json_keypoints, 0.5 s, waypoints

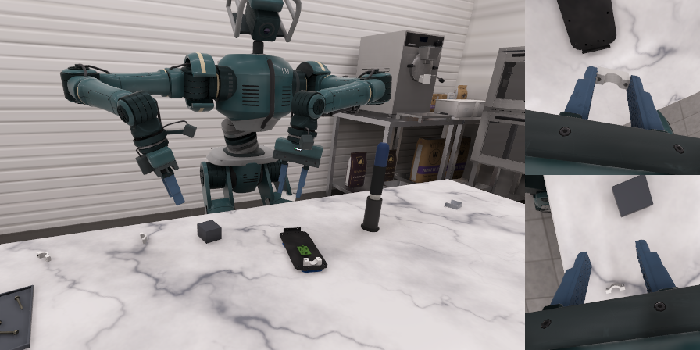R 380 -348 108, 0 31 -95, 99 9 4, 50. L 452 -83 114, 0 -16 -99, -60 -79 12, 34. Base. Camera 1050 -436 373, -86 40 -31, 41 91 4
{"right": {"points": [379.6, -385.5, 221.6, 345.1, -351.3, 106.4, 415.0, -344.7, 108.9]}, "left": {"points": [451.9, -64.4, 232.7, 435.9, -104.5, 117.5, 468.7, -61.7, 110.8]}, "base": [0.0, 0.0, 0.000]}

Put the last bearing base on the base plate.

{"right": {"points": [373.4, -423.6, 182.1, 338.7, -427.2, 62.0, 408.2, -417.4, 62.2]}, "left": {"points": [475.3, -78.7, 179.3, 471.9, -88.6, 59.4, 477.1, -69.3, 59.3]}, "base": [0.0, 0.1, 0.000]}
